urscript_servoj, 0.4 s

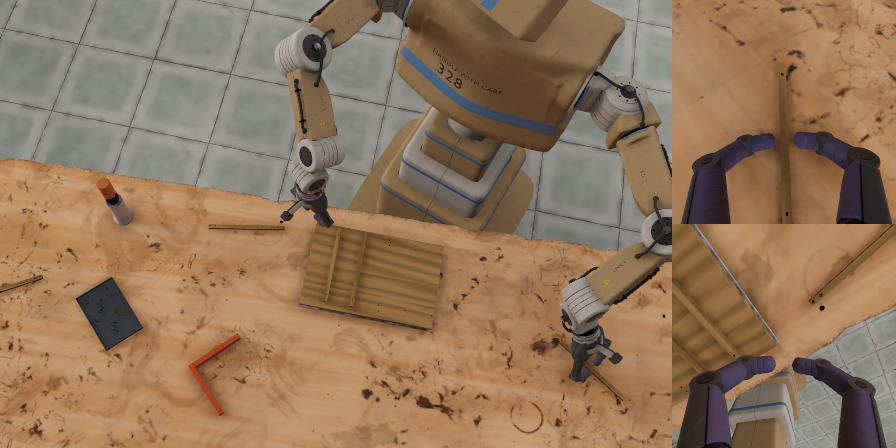R joints 108 11 -125 72 -64 25 -104, 475 -192 65, -3 1 -100, -24 -97 0, 16, tips 0 -17 130, 0 16 130. L joints 95 48 -119 81 -74 -23 -68, 436 541 7, 12 49 -87, 97 -23 0, 18, tips 0 18 130, 0 -17 130. Torso joints 418. Base. Camera 1048 187 1742, -32 -18 -93, -53 85 2
servoj([1.8934, 0.1875, -2.1758, 1.2620, -1.1206, 0.4432, -1.8105]) # right
rq_move(222) # right
set_thumb([0.000, -0.017, 0.130]) # right
set_index([0.000, 0.016, 0.130]) # right
servoj([1.6604, 0.8440, -2.0684, 1.4146, -1.2962, -0.3970, -1.1904]) # left
rq_move(218) # left
set_thumb([0.000, 0.018, 0.130]) # left
set_index([0.000, -0.017, 0.130]) # left
set_torso([0.418])
set_base([0.000, 0.000, 0.0000])

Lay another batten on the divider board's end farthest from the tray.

rq_move(221) # right
servoj([1.6546, 0.8399, -2.0688, 1.4081, -1.2907, -0.3975, -1.1918]) # left
set_index([0.000, -0.017, 0.131]) # left
set_base([0.000, 0.000, 0.0001])
